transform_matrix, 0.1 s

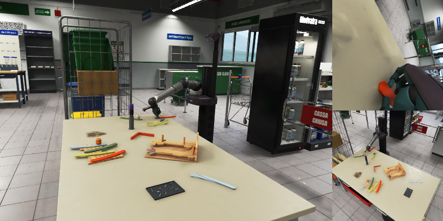R 537 127 0, -46 7 -89, -17 -99 1, 11, tips 17 28 106, 17 65 108, 6 44 67, -10 40 59, -21 40 54. Base. Camera 1324 2180 573, -38 -90 -22, -92 38 3
matrix: 0.872 -0.166 -0.460 0.537 -0.152 -0.986 0.066 0.127 -0.465 0.013 -0.885 0.000; gripper: 0.011; thumb: 0.017 0.028 0.106; index: 0.017 0.065 0.108; middle: 0.006 0.044 0.067; ring: -0.010 0.040 0.059; little: -0.021 0.040 0.054
base: 0.000 0.000 0.000

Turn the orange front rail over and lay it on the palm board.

matrix: 0.872 -0.166 -0.461 0.537 -0.153 -0.986 0.066 0.128 -0.466 0.013 -0.885 0.000; gripper: 0.000; thumb: 0.018 0.041 0.101; index: 0.021 0.051 0.101; middle: 0.006 0.044 0.065; ring: -0.010 0.041 0.057; little: -0.021 0.040 0.053
